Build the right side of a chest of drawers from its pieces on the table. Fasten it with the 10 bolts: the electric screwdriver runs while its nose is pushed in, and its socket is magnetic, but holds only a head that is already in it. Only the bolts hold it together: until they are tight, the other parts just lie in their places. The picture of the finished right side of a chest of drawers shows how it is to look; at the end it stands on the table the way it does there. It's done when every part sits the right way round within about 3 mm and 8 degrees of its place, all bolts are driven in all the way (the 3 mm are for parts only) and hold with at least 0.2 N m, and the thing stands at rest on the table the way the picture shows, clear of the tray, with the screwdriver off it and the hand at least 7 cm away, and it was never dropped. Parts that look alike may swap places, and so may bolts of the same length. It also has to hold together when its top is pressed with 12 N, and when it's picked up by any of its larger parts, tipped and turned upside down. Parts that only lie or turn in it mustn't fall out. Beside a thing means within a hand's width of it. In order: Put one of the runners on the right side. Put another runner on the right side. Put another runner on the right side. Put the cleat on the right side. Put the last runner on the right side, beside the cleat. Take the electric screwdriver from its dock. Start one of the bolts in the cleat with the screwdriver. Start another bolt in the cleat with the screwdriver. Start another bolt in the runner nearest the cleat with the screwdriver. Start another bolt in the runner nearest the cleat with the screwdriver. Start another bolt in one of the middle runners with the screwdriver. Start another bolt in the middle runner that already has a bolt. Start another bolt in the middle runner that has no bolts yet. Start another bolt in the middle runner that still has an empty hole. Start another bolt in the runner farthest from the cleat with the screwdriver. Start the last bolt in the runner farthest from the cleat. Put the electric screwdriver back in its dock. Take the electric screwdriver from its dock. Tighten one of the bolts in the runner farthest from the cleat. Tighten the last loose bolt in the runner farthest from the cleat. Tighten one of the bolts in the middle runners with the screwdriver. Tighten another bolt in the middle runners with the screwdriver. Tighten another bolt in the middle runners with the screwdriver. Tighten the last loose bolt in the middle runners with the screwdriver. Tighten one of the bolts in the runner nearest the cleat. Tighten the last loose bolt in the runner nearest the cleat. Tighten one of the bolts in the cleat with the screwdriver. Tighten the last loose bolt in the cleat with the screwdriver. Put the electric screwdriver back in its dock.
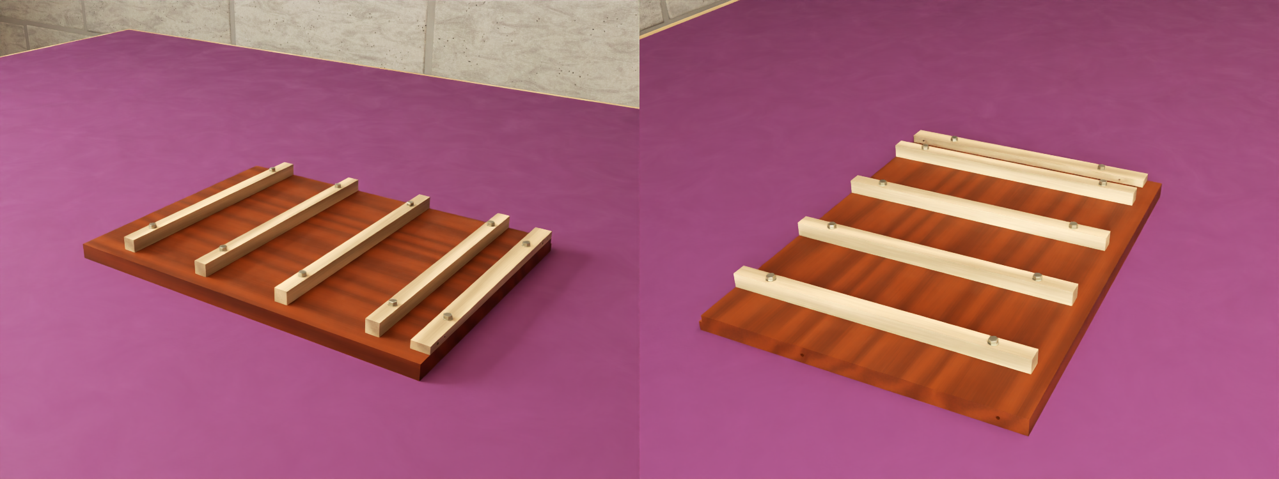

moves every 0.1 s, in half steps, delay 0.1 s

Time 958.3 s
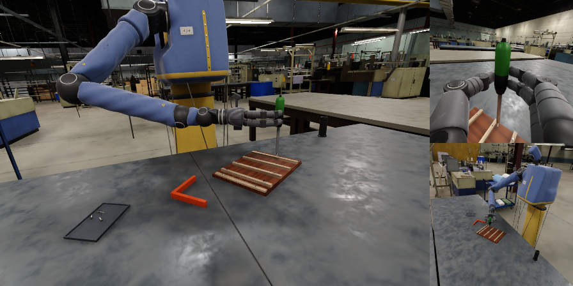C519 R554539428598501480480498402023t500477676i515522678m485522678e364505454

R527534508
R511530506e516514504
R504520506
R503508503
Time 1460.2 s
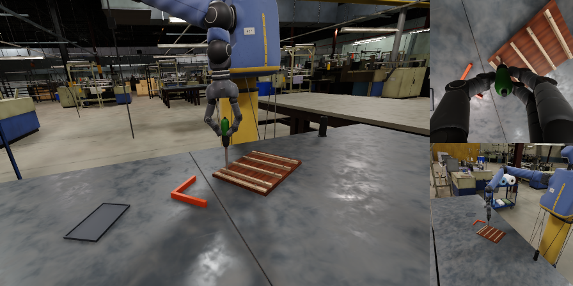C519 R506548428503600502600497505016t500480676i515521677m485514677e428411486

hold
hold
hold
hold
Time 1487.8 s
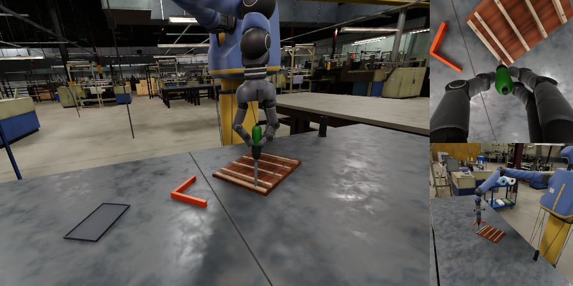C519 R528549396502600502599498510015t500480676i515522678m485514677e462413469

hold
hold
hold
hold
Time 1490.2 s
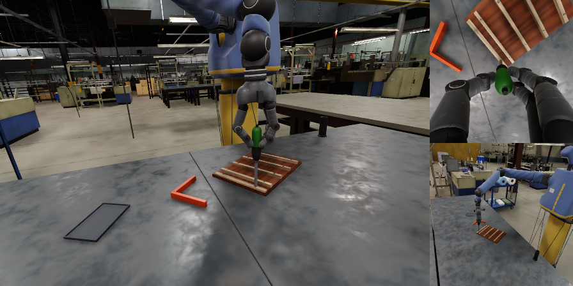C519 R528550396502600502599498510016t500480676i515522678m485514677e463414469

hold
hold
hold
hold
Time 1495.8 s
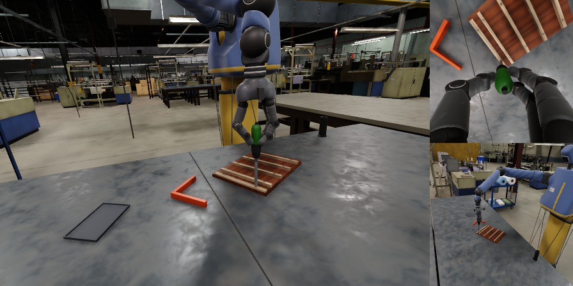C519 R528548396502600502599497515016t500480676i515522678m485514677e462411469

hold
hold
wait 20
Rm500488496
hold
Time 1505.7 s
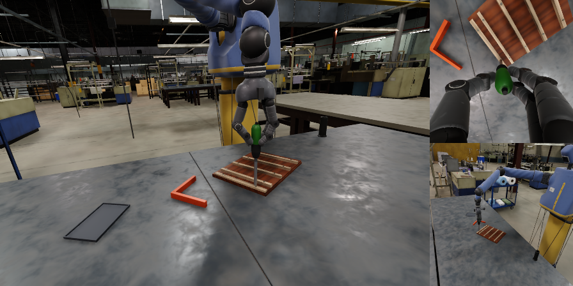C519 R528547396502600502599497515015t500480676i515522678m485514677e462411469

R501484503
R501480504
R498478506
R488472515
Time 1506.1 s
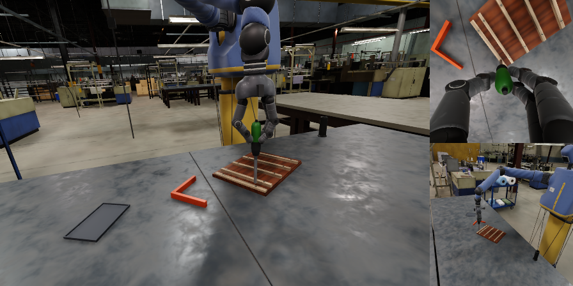C519 R528545396502600502599497515015t500480676i515522678m485514677e461410469

R473466528
R456468546
R442476555
R435486562e428490534
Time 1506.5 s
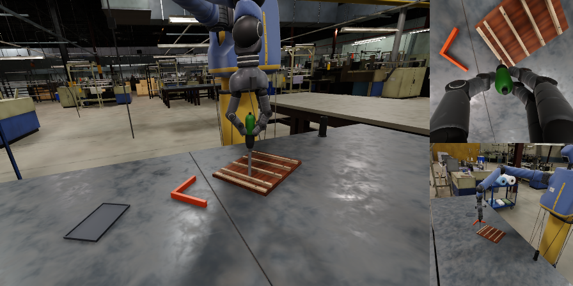C519 R521540403502600502599498515015t500480676i515522678m485514677e449406475

R434494563
R443502558
R450514550
R463520538
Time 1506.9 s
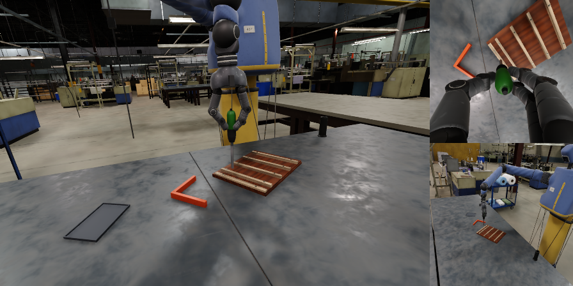C519 R510539413502600502599497515015t500480676i515522678m485514677e437405481

R473524527
R486520516
R493514508
R499504504
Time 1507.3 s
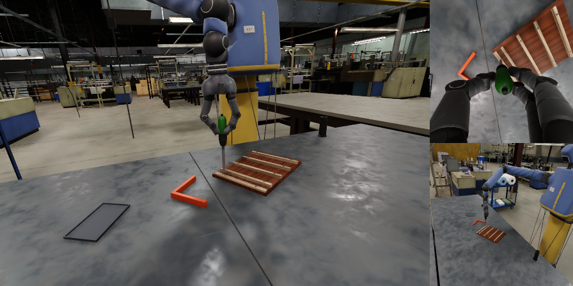C519 R503545419502600502599497515015t500480676i515522678m485513677e431409484

hold
hold
hold
hold
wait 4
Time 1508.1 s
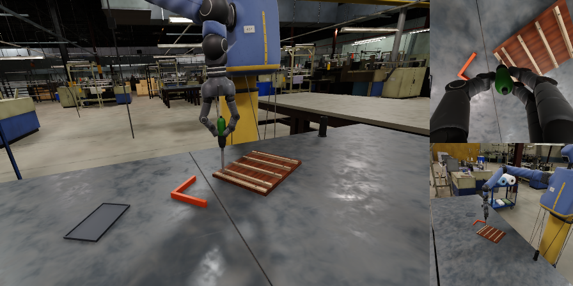C519 R503546419502600502599497515015t500480676i515522678m485514677e431409484

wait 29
Rm500487494
hold
hold
R501496503
R500500500
R501502498
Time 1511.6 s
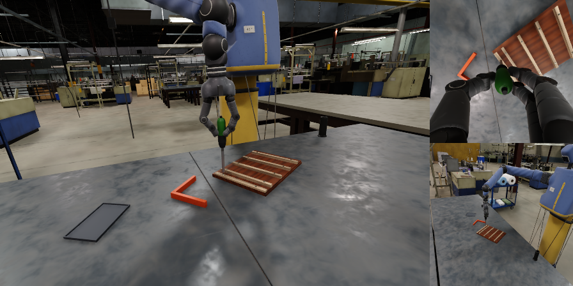C519 R503546419502600502599497515015t500480676i515522678m485513677e431409484

hold
R502500501e508500495
R501500503
R503502503
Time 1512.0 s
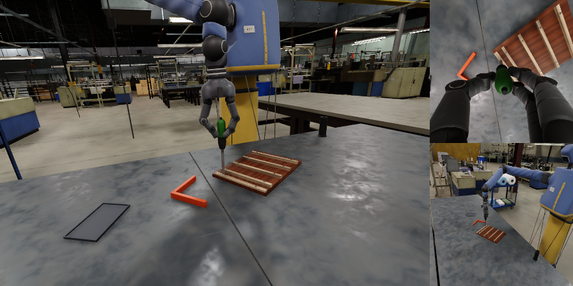C519 R503547418502600502599497515015t500480676i515522678m485513677e432409483

R501504504
R501506503m500488495
R499506502
R501506503
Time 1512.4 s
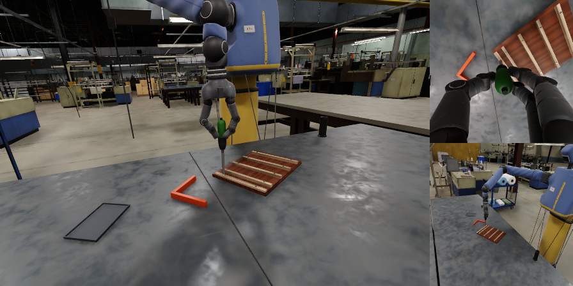C519 R503548418502600502599497515015t500480676i515522678m485513677e432409483

hold
R501504504
hold
hold
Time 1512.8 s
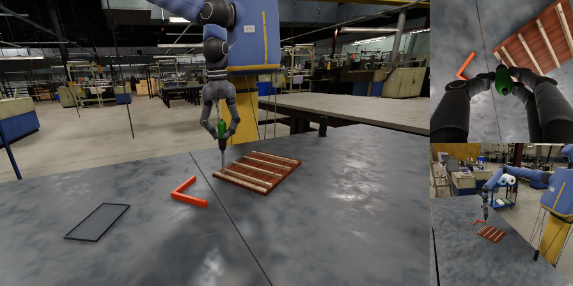C519 R503548418502600502599497515015t500480676i515522678m485513677e432409483

R499504504
hold
hold
hold
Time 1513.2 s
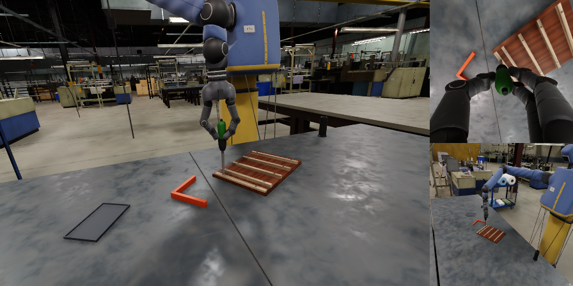C519 R503549418502600502599497515015t500480676i515522678m485513677e432409483

hold
hold
R501504504
hold
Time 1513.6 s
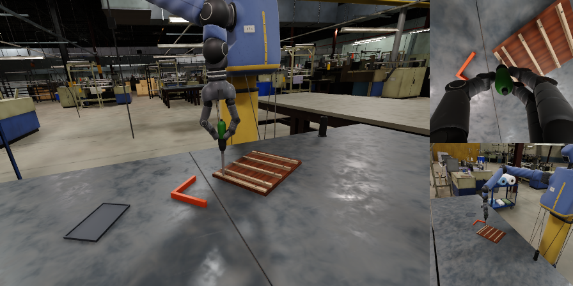C519 R503549418502600502599497515015t500480676i515522678m485513677e432410483

hold
hold
hold
R501504504
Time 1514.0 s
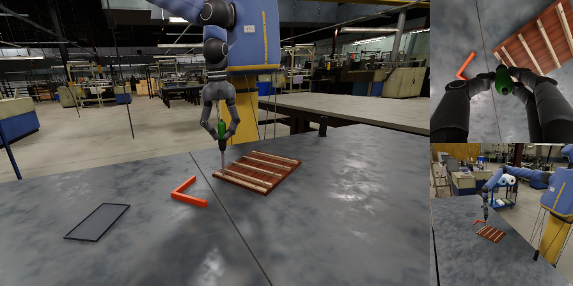C519 R503549418502600502599497515015t500480676i515522678m485513677e432410483

hold
R499504504
hold
hold
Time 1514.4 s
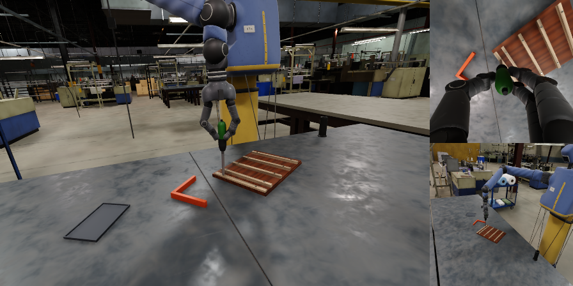C519 R503549418502600502599497515015t500480676i515522678m485513677e432410483

hold
hold
hold
R499504504
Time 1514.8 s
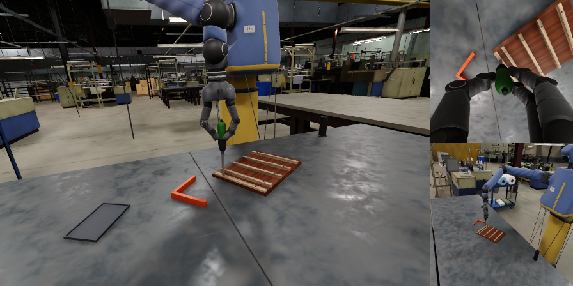C519 R503549418502600502599497515015t500480676i515522678m485513677e432410483

hold
R499504502
hold
hold
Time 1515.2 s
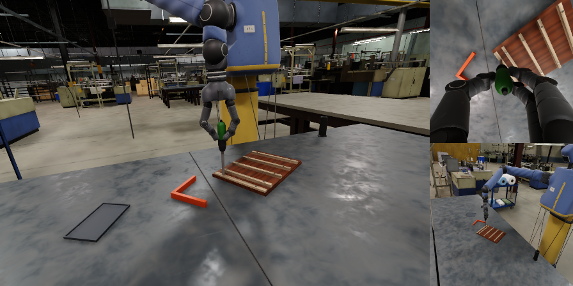C519 R503549418502600502599497515015t500480676i515522678m485513677e432410483

R501504504i500475490
hold
hold
R501504504
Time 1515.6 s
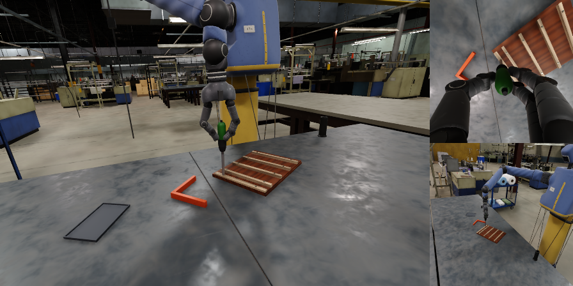C519 R503549418502600502599497515015t500480676i515522678m485513677e432410483

hold
hold
hold
hold
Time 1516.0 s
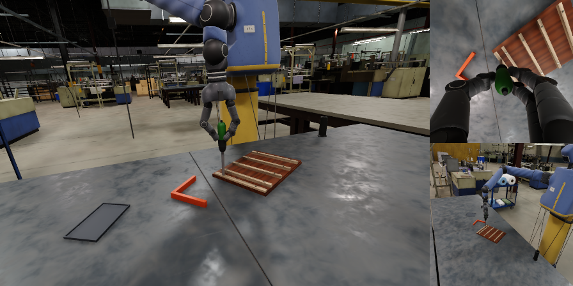C519 R503549418502600502599497516015t500480676i515522678m485514677e432410483

hold
R499504504
hold
hold
hold
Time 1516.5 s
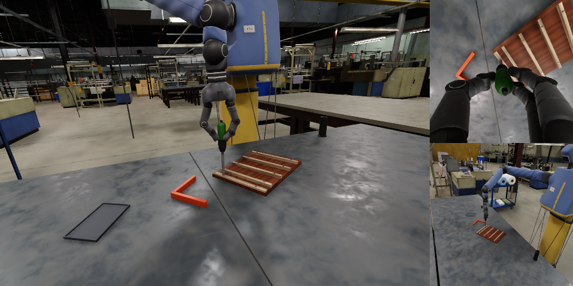C519 R503550418502600502599497515015t500480676i515522678m485513677e432410483

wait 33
R501502504499498502500
R501498504499488502500
R502496505500482500500
hold
R501496504
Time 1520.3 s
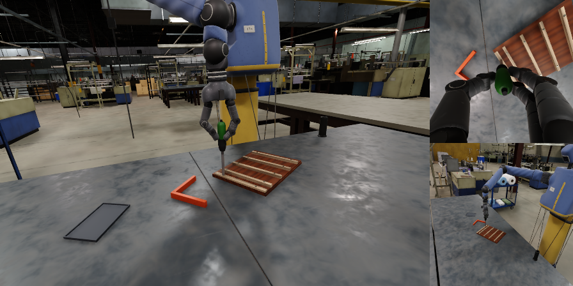C519 R503549418502600502597497523015t500480676i515522678m485513677e433409483

R499490502500504500500
R499488502500506500500
R501488503
R503488503497502501500
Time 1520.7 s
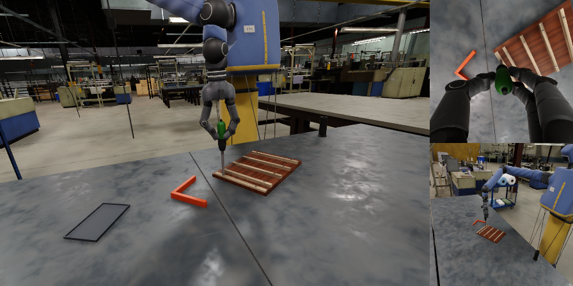C519 R503548418502600503598497521015t500480676i515522678m485513677e432409483

hold
hold
hold
hold
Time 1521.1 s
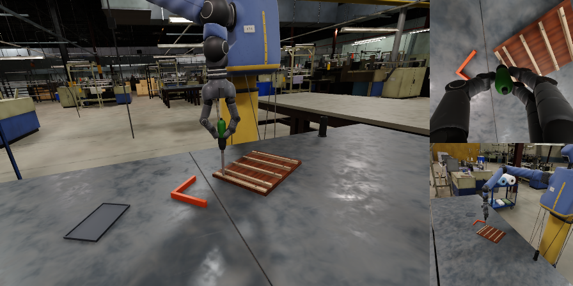C519 R503548418502600502598498520015t500480676i515522678m485513677e432409483

hold
hold
hold
hold
R501496503
hold
hold
hold
hold
hold
hold
hold
hold
hold
hold
hold
hold
hold
Ri500474489
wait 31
Rm500489495
hold
hold
hold
hold
hold
hold
hold
hold
hold
hold
hold
hold
hold
hold
hold
hold
hold
hold
hold
hold
hold
Rm500489496
hold
hold
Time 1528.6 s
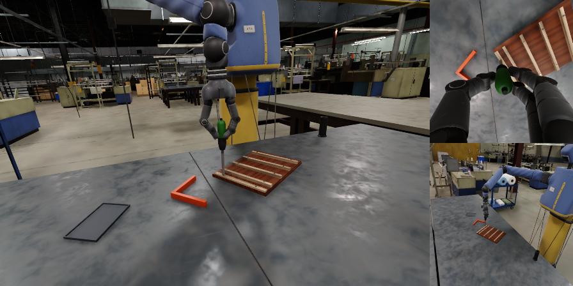C519 R503548418502600502598498520016t500480676i515522678m485514677e432409483

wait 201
Rt500524489
hold
hold
hold
hold
hold
hold
hold
hold
hold
hold
hold
hold
hold
hold
hold
hold
hold
hold
hold
hold
hold
hold
hold
hold
hold
hold
hold
hold
hold
hold
hold
hold
hold
hold
hold
hold
hold
hold
hold
hold
hold
hold
hold
hold
hold
hold
hold
hold
hold
hold
hold
hold
hold
hold
hold
hold
hold
hold
hold
hold
hold
hold
hold
hold
hold
hold
hold
hold
hold
hold
hold
hold
hold
hold
hold
hold
hold
hold
hold
hold
hold
hold
hold
hold
hold
hold
R501492503
R501488503
R501486504
R501484504
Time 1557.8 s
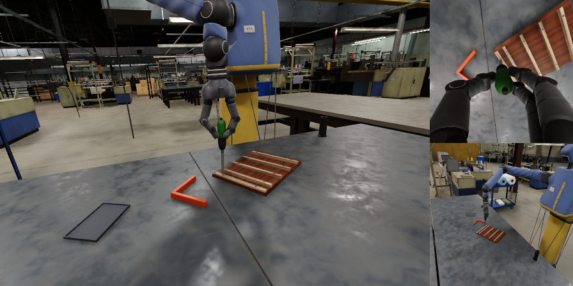C519 R503547418502600502598498520015t500480676i515522678m485514677e432409484

R501480503
R503474503
R508462507502496501500e504482499
R517448512502490501500
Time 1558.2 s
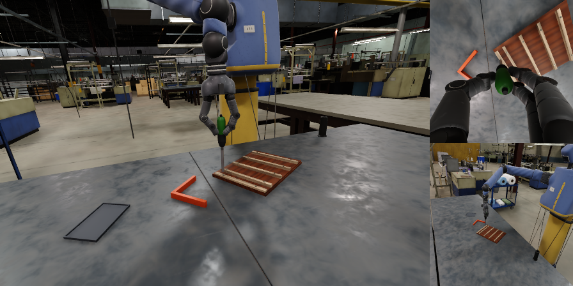C519 R503544418502600501598498520015t500480676i515522678m485514677e431407484

R532442522500476500500
R541446534500460500500
R545460540500452500500e518472492
R548468537500450500500
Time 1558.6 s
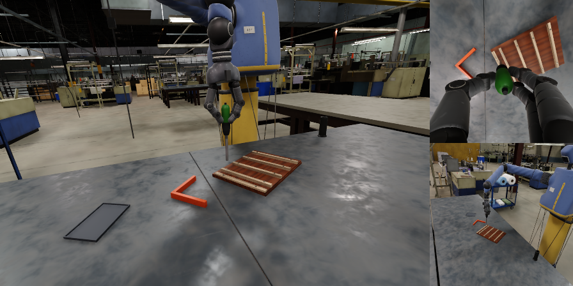C519 R509533423502600502591498541015t500480676i515522678m485514677e432400484

R547476536502450501500
R544478537502448501500
R545476535500448500500
R547478536500448500500e527480489
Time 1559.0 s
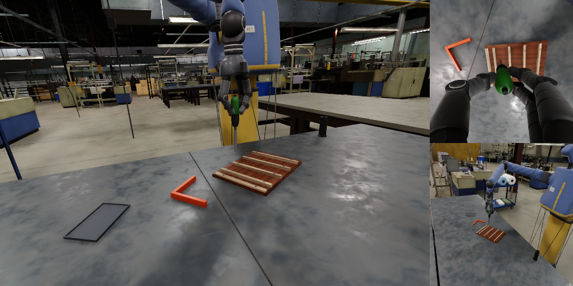C519 R517529430501600503574498568015t500480676i515522678m485514677e435396483

R546482538502450501500
R546484538502452501500
R542490537500462500500
R539492533500472500500e523492489
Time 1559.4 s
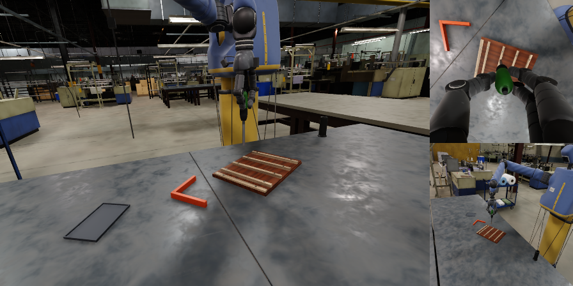C519 R528526438499600503541498591015t500480676i515522678m485513677e442392480

R528494527503484499500
R521492518503492499500
hold
R504496506
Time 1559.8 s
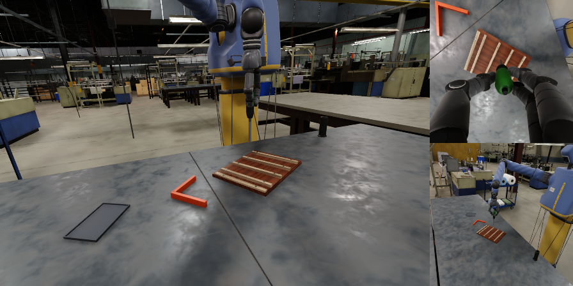C519 R533525442500600503531497595015t500480676i515522678m485513677e445391479

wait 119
Rt500523490
hold
hold
hold
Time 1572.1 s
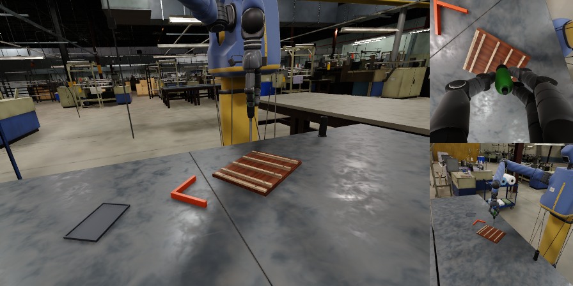C519 R533526442500600504531497595015t500480676i515522678m485513677e445391479

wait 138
R502492505
R510484508
R522478516
R538474531
R556472544e532486488
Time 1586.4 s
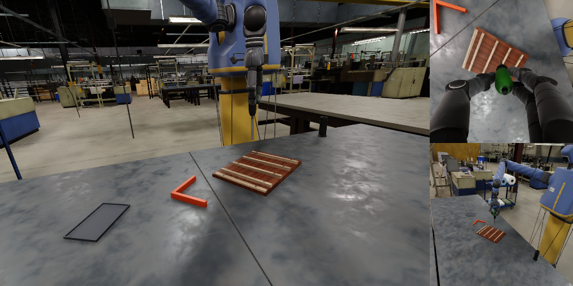C519 R537523446500600504531497595015t500480676i515522678m485513677e447389478

R575470557
R583468564
R584468567e558484481
R584470567500500500500
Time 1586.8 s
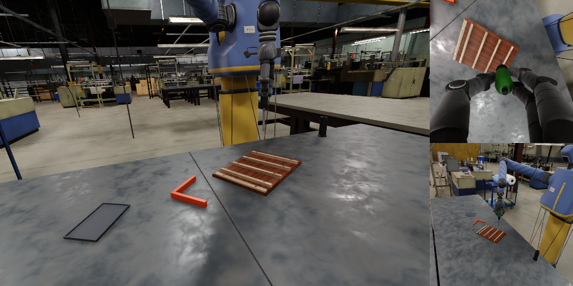C519 R553517458499600503531497595015t500480676i515522678m485513677e457385475

R584476567
R582482566e567494480
R584482569
R587482570
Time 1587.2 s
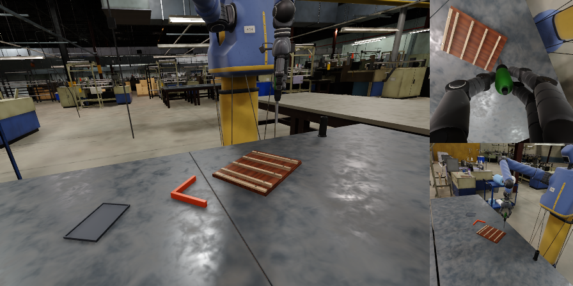C519 R570513471499600503532498595015t500480676i515522678m485513677e473382470

R587486572e580496484
R587486570
R586488569e583496489
R586488569
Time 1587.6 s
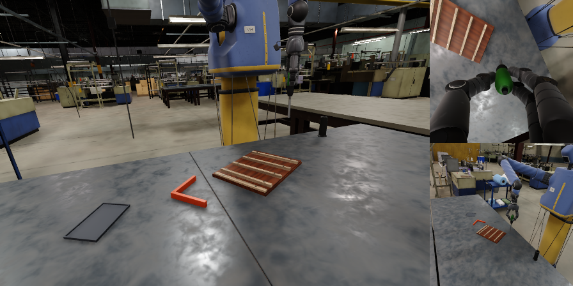C519 R588511485499600503532498595015t500480676i515522678m485513677e492381467

R586488569503500499500
R586488567e589502496
R587492570
R589492572
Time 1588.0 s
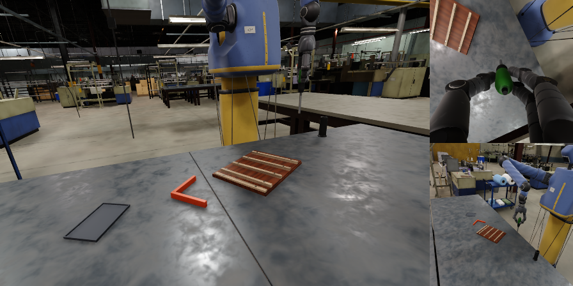C519 R606509499499600504532497595015t500480676i515522678m485513677e513381467

R586494569e595504507
R586494567
R586500567
R586506569e596516516
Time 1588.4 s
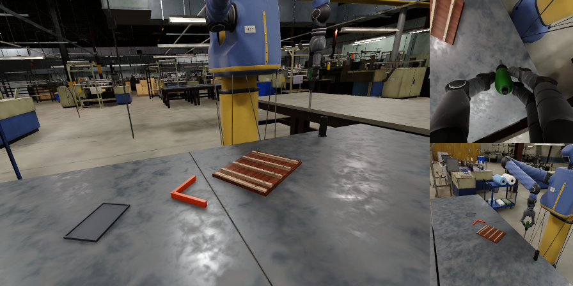C519 R622509512499600504532497595015t500480676i515522678m485513677e529381468

R588508568
R585508565
R581510563e587518525
R573512558
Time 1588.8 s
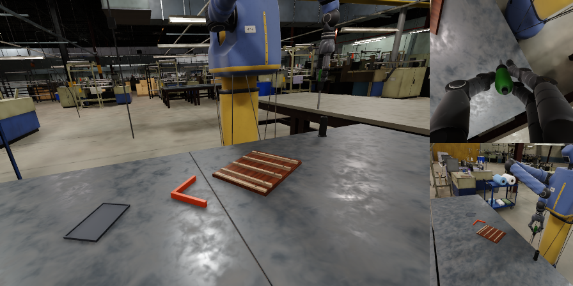C519 R642512526499600504532497595015t500480676i515522678m485513677e555385474

R563516550
R548520539
R535524527
R522524516
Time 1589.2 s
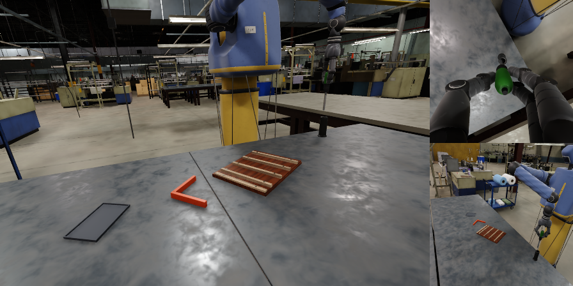C519 R652516535499600504531497595015t500480676i515522678m485513677e568390479

R509520510
R501514504
R499504502
hold
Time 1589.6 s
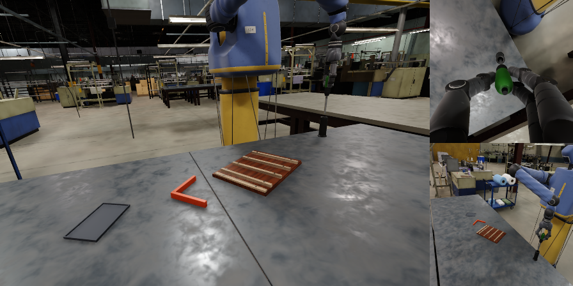C519 R653520535499600504532496595015t500480676i515522678m485513677e570392479

hold
hold
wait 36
R501498503
R501506504e502502501
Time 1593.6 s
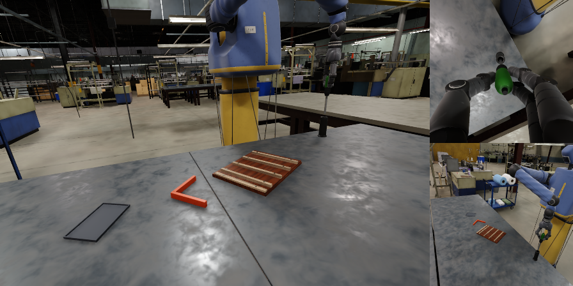C519 R654520535500600504531496595015t500480676i515522678m485513677e570392479

R501516504
R501530504
R499544502
R499558502
